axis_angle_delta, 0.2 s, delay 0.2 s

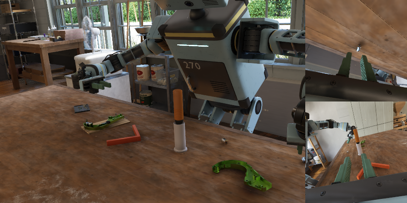R 497 -229 944, 0 100 0, 100 0 0, 26. L 340 559 806, -58 -22 -79, 37 -93 -1, 23. Base. Camera 1250 856 1264, -66 -69 -30, -71 70 -7

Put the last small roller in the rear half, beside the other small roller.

right position: 0.0 0.0 0.0; rotation: -0.41 -0.47 0.78 0.1; gripper: 2.5
left position: 0.0 -0.4 -2.4; rotation: 0.00 0.06 1.00 0.5
base: 0.0 0.0 0.0
